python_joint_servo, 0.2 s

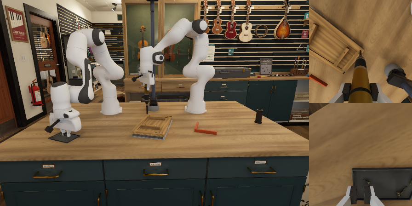R joints -18 28 3 130 -3 23 12, 573 -493 45, 0 0 -100, -41 -91 0, 11. L joints 32 -11 34 144 8 45 -6, 244 -51 241, 0 -1 -100, -91 -40 0, 31. Camera 1476 -18 463, -97 2 -26, 2 100 -1
right.servo_j([-0.311, 0.484, 0.051, 2.266, -0.057, 0.395, 0.205])
right.gripper.move(0.011)
left.servo_j([0.562, -0.192, 0.590, 2.511, 0.148, 0.790, -0.113])
left.gripper.move(0.031)

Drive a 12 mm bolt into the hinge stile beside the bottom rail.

right.servo_j([-0.306, 0.483, 0.048, 2.266, -0.060, 0.395, 0.211])
left.servo_j([0.563, -0.194, 0.588, 2.516, 0.153, 0.784, -0.119])
left.gripper.move(0.000)
